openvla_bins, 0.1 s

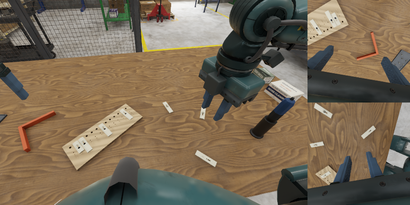R 150 18 345, 0 69 72, 44 65 -62, 34. L -400 -14 343, 0 69 72, -99 12 -12, 110. Base. Camera 481, 0 -69 -72

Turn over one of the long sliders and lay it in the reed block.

143 128 139 128 145 147 80 128 128 128 128 128 128 255 128 128 128
